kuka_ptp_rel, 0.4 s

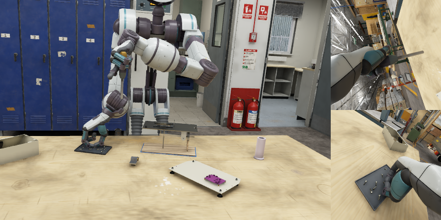R joints 23 6 0 105 -30 -97 77, 612 -362 1, 12 2 -99, 14 -99 0, 0, tips 24 49 133, 28 65 135, 9 55 83. L joints 80 2 -68 95 -6 -84 -7, 791 -205 400, 77 49 -41, -56 83 -5, 0, tips 85 -118 98, 31 -41 87, 8 -44 69. Torso joints 518. Base. Camera 1966 -312 532, -95 20 -24, 19 98 6

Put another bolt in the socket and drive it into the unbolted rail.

R: PTP_REL {A1 0.18, A2 2.55, A3 -1.93, A4 1.49, A5 2.60, A6 -1.57, A7 -0.14}
R: GRIP(0.5)
L: PTP_REL {A1 -0.05, A2 -0.11, A3 -0.08, A4 -0.13, A5 -0.08, A6 0.02, A7 0.07}
